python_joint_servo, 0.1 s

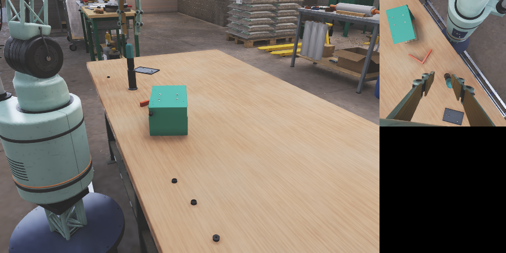R joints 4 7 125 -4 55 -10, 493 -48 305, -12 -4 -99, -14 99 -2, 58. Torso joints 15. Base. Camera -607 -960 538, 78 43 -46, 48 -88 0
arm.servo_j([0.067, 0.125, 2.179, -0.061, 0.955, -0.172])
arm.gripper.move(0.058)
torso.move(0.015)
base.move(0.000, 0.000, 0.000)

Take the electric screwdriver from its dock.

arm.servo_j([0.030, 0.099, 2.215, 0.001, 0.837, -0.145])
